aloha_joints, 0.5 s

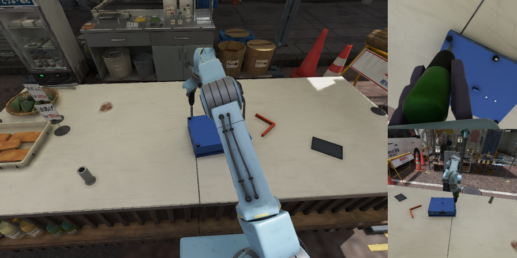R joints -15 59 -21 48 14 74 108, 787 140 270, 24 23 -94, 71 -70 1, 30. Torso joints 566. Base. Camera 21 180 794, 69 -4 -72, -6 -100 0
[-0.268, 1.031, -0.368, 0.831, 0.249, 1.284, 1.883, 0.42, 0.566, 0.000, 0.000, 0.000]

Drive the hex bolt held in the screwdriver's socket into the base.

[-0.267, 1.029, -0.368, 0.832, 0.249, 1.286, 1.883, 0.00, 0.566, 0.000, 0.000, 0.000]
